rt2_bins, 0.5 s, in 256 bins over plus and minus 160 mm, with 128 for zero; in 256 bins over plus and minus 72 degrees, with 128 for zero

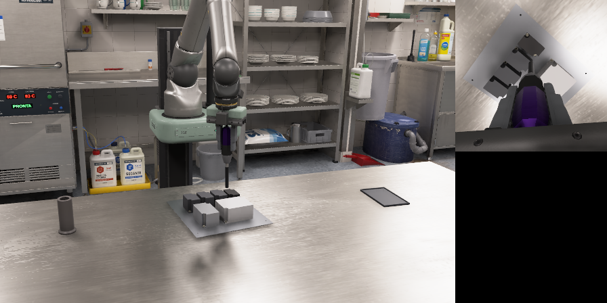R 478 28 208, -4 4 -100, 63 77 0, 31. Base. Camera 1755 -408 595, -91 31 -29, 32 95 2

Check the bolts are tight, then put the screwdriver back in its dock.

0 145 125 128 131 132 128 255 128 128 128
